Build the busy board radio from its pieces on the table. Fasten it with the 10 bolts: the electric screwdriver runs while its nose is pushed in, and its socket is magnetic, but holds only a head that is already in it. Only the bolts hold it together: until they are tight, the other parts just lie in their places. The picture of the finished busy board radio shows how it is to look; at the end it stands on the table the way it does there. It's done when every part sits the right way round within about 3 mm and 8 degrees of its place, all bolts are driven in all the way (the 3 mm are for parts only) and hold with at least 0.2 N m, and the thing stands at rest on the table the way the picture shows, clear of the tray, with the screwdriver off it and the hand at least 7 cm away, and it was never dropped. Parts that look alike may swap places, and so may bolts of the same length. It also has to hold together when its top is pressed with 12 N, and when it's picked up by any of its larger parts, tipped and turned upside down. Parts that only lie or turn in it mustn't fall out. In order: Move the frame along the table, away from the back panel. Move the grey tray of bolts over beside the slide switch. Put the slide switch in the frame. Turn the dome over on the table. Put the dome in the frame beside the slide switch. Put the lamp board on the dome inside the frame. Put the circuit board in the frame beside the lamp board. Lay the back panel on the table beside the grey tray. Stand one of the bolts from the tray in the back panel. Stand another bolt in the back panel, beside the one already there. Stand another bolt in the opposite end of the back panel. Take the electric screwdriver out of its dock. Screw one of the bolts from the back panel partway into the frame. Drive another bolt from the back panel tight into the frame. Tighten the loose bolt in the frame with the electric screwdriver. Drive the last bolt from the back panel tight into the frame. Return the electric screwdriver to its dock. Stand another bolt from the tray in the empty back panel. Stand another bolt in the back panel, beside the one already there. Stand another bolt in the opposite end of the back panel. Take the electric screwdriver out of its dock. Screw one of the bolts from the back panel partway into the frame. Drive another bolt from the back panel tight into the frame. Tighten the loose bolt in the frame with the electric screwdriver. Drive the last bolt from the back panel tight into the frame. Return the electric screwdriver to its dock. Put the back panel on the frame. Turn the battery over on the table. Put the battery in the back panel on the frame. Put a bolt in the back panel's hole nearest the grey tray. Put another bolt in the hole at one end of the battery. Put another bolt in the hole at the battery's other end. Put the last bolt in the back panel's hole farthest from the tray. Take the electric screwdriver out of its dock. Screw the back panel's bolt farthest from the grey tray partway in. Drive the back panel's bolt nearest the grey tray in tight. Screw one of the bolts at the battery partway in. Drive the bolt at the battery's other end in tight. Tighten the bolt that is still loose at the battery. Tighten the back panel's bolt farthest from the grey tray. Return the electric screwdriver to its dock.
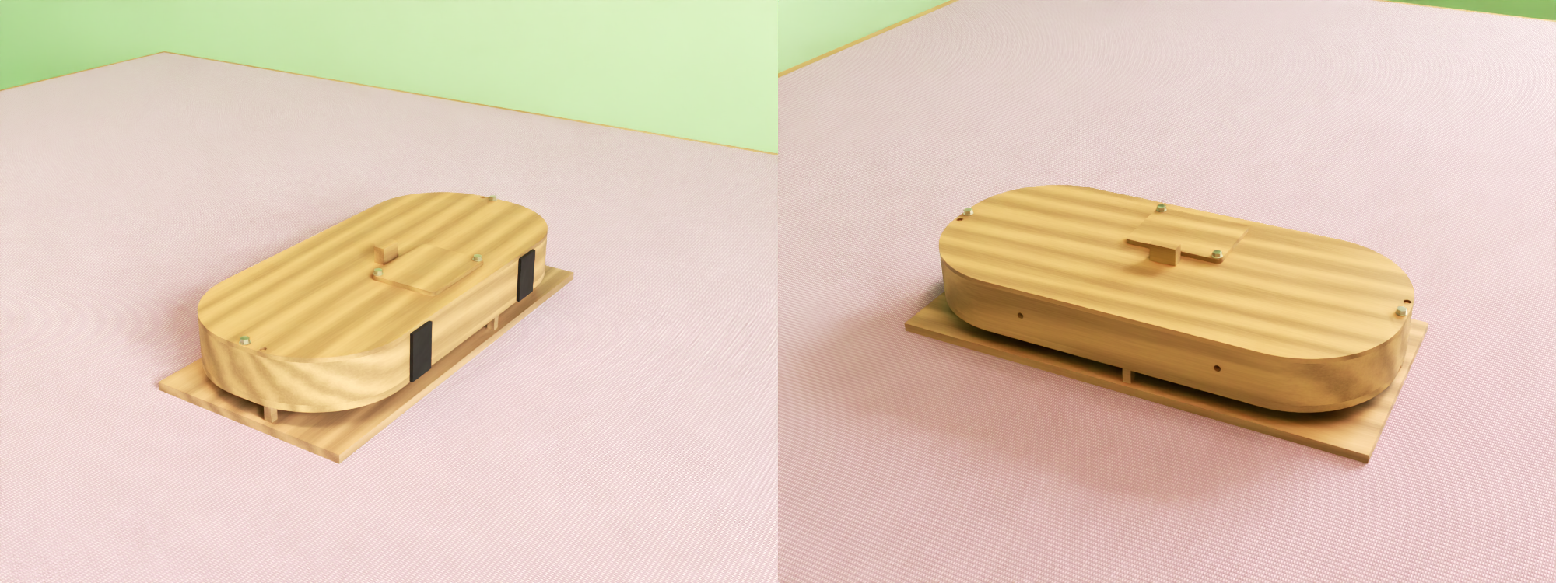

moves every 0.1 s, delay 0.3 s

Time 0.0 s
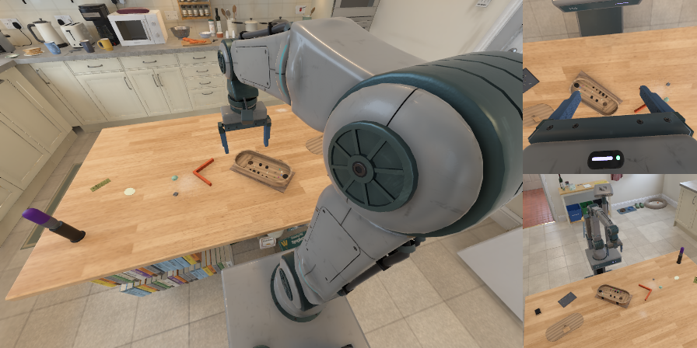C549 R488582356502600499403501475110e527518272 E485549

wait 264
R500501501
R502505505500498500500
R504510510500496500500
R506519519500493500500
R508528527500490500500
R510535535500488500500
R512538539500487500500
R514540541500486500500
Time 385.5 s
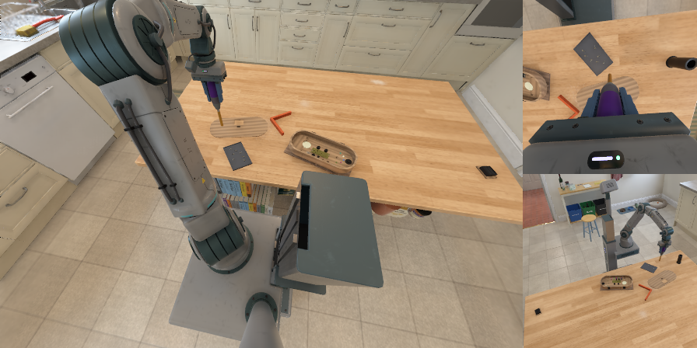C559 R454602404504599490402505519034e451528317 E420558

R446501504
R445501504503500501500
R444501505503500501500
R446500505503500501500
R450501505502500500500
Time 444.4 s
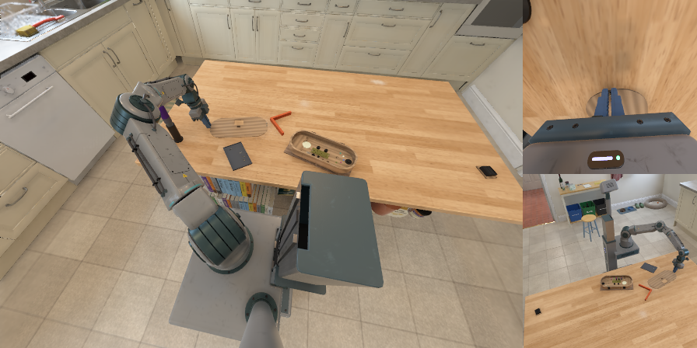C559 R434658424522598495514502599010e416579343 E420558

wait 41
R500499500
R500494500
R500487500
R498476499500498500500
R495466497500494501500
R489458494500489502500
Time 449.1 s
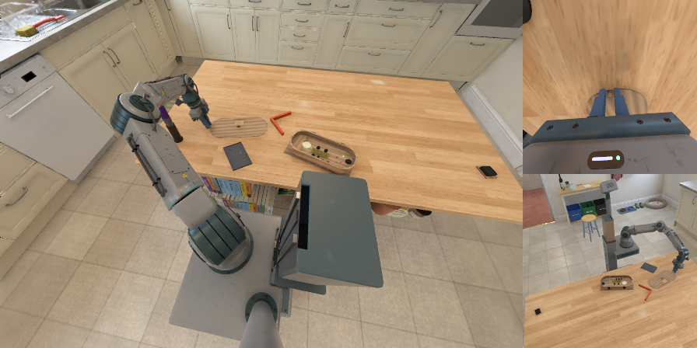C559 R434657424522598495514502599015e416578343 E420558

R485453491500486503500
R482451489500484503500
R482451488500483503540
R481452488499482503540
R480453488499481504540
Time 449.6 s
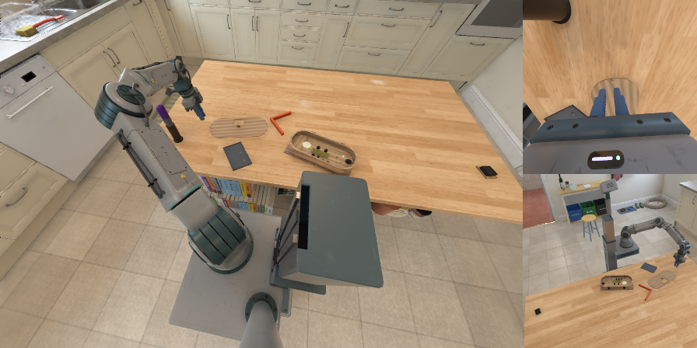C559 R430640422519598498501502600015e416567337 E420558

R476455487499477504517
R473458485498474505500e506479483
R469467484497472505500
R468476484496471505500
R469486483496471505500
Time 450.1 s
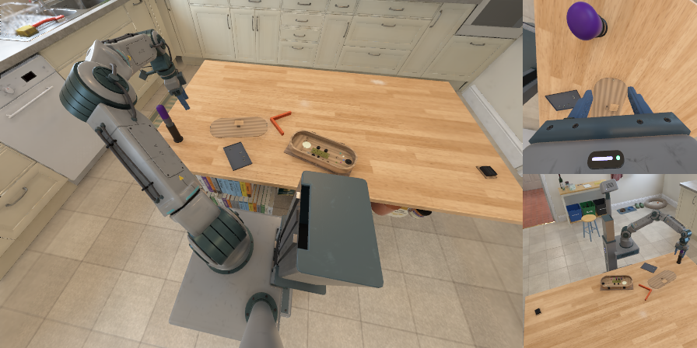C559 R419613417512599504462501593065e420550325 E420558

R471492484496473504500
R475498486497477503500
R480501489497482503500
R486502492497487502500
R491501496498492501500
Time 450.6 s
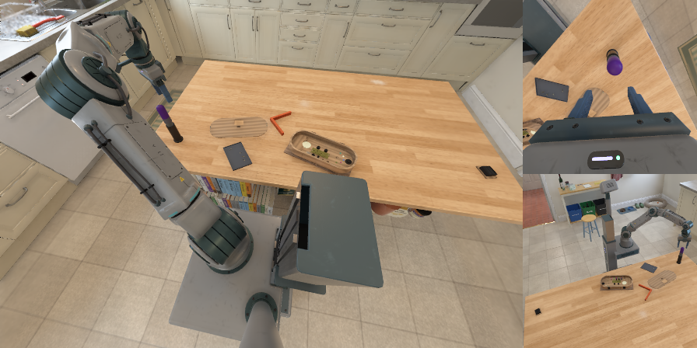C559 R404605411503600501425502566065e422545321 E420558

R496501498
R499501499500499500500
R500500500
hold
hold
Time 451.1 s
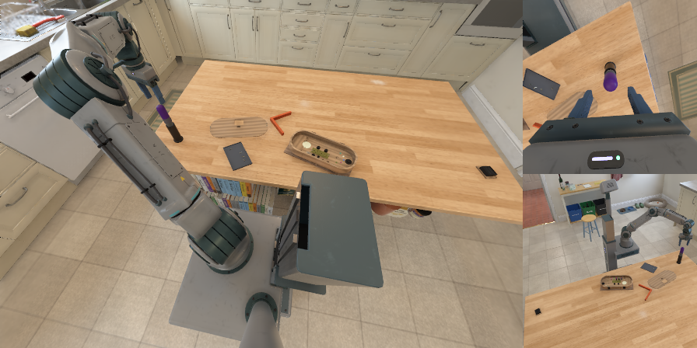C559 R396605408501600498413502549065e422545321 E420558

hold
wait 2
R500503500
R500507500
R499517500
R500527500
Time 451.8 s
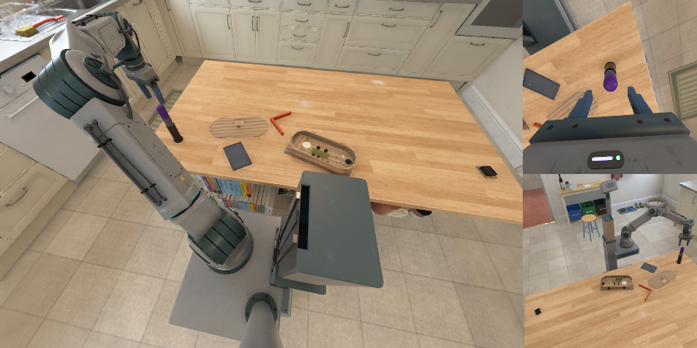C559 R396605408501600498413502549065e422545321 E420558

R500535500
R500538500
R499537500
R499533500
R499524500
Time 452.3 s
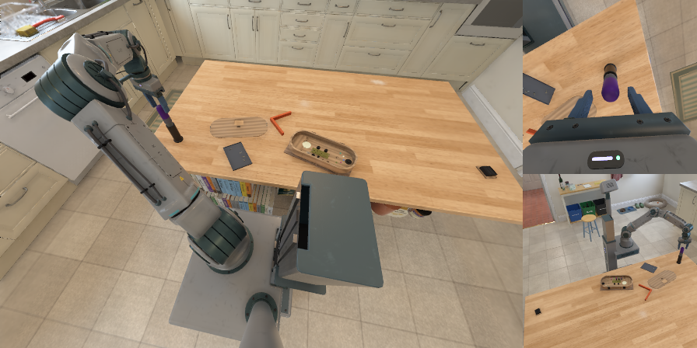C559 R396620408501600498413502549065e419548322 E420558

R500516500
R499509500
hold
hold
R500499500500500501460
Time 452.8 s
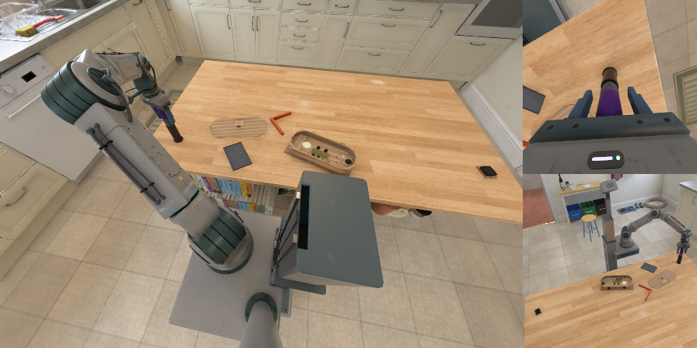C559 R396631408501600498413502549065e417551323 E420558

R500500500500500501460
R501500500500500500460
R499500500500500500490
R499500500500500500490
R499500500500500500490
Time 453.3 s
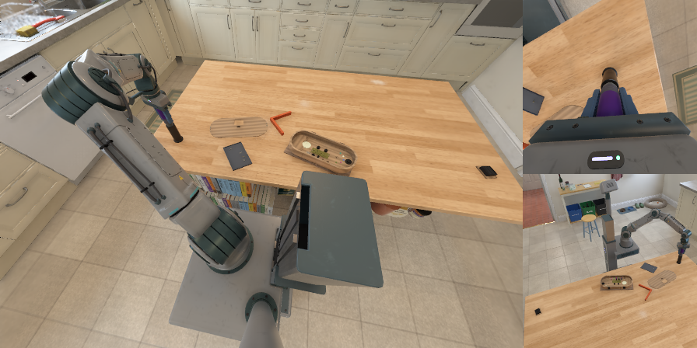C559 R396632408500600498413501549034e417551324 E420558

hold
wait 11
R499499500
R499494500
R499486500
R500472500
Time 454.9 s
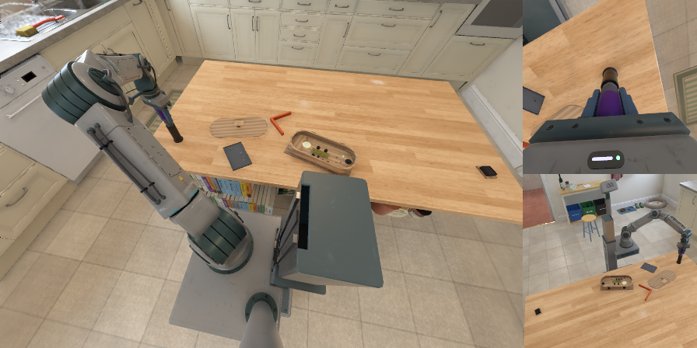C559 R396632408501600498413502549034e417551324 E420558

R501460500
R501450500
R500444500
R501441500
R505444500
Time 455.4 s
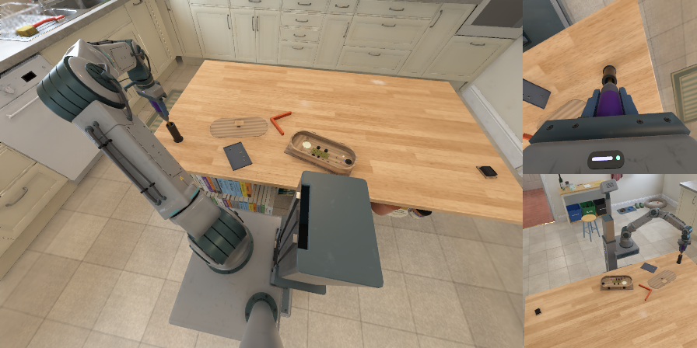C559 R396617408500600498413501549034e420547322 E420558

R523464503e511492499
R541486508
R552501511
R554506511
R554509510
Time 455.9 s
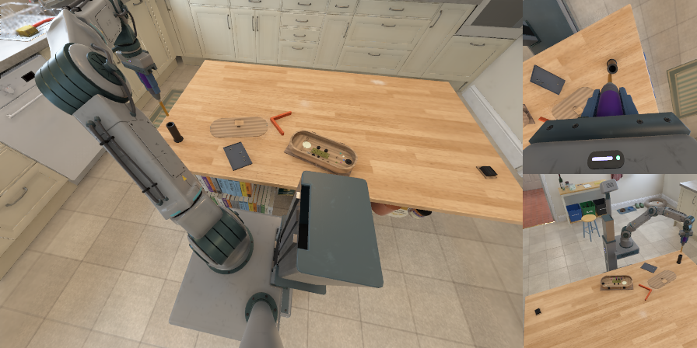C559 R402595409500600498413501549034e425543321 E420558

R554509510
R555508512
R555508513
R555509513
R555509511
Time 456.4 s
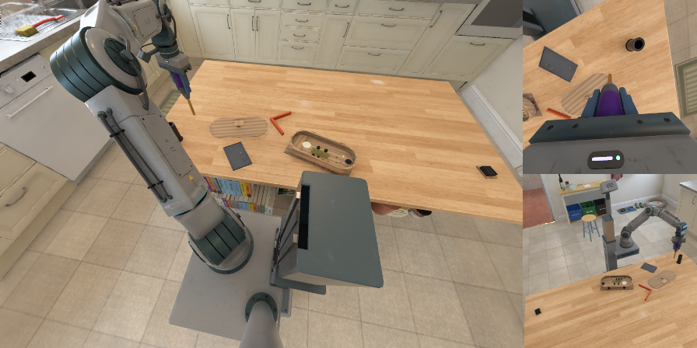C559 R432600416500600498413501549034e436538324 E420558

R555509510
R554509510
R554509511
R555509512
R555508511
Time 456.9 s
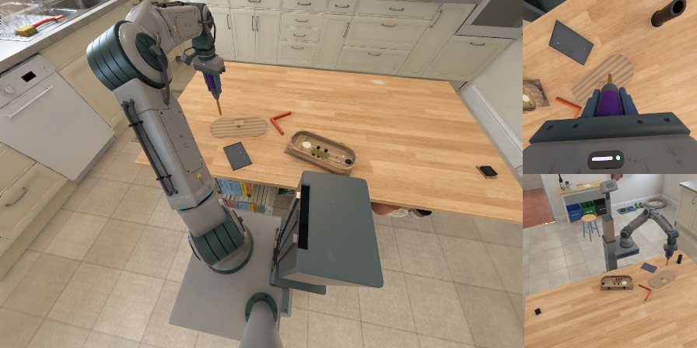C559 R457604421500600498413501549034e444539330 E420558

R555508511
R555508511
R556509512
R553510511
R547512509
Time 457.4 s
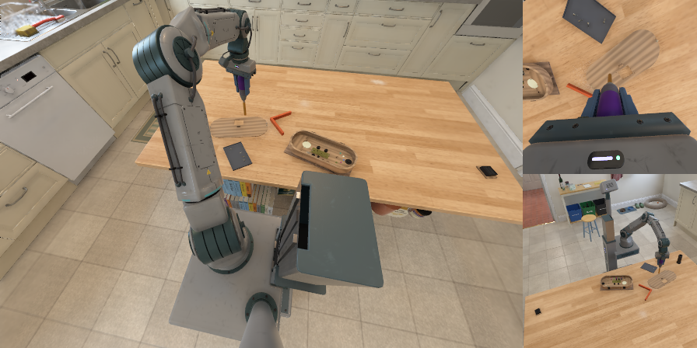C559 R486609427500600497413501549034e456543339 E420558

R534518505
R521523502e506511510
R508521501
R502514501
R500506499
